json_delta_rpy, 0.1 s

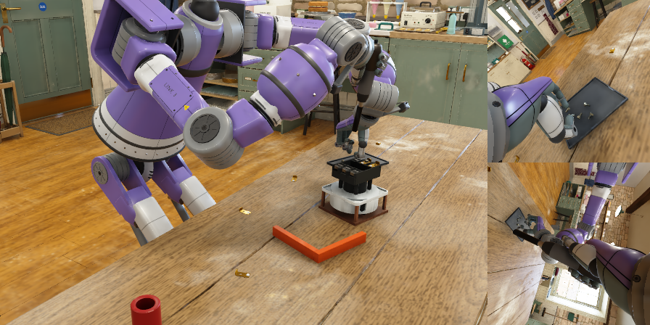R 539 99 1054, 59 69 -42, -74 67 6, 0, tips 65 96 79, 21 36 81, 5 32 72, -11 30 67. L 406 255 791, -1 1 -100, 86 -52 -2, 8, tips 17 -30 107, 18 -63 108, 6 -44 74, -10 -40 66. Base. Camera 883 -948 1254, -53 77 -36, 82 57 0

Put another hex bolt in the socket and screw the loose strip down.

{"left": {"position": {"x": 1.4, "y": 1.8, "z": -5.8}, "rotation": {"roll": 0.0, "pitch": 0.0, "yaw": 0.7}, "grip": 0.11}}
